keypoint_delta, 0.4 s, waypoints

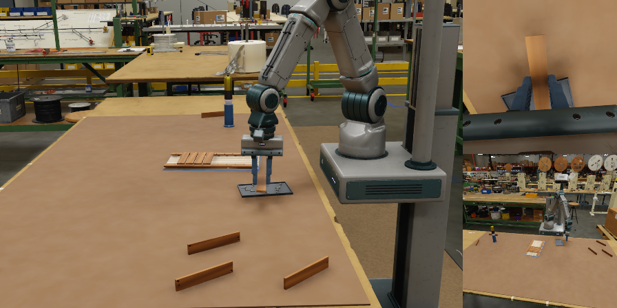R 74 482 1381, -2 100 0, -100 -2 8, 24. Base. Camera 547, -1 28 96, 100 2 0

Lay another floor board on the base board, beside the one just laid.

R450500655489501502498499501
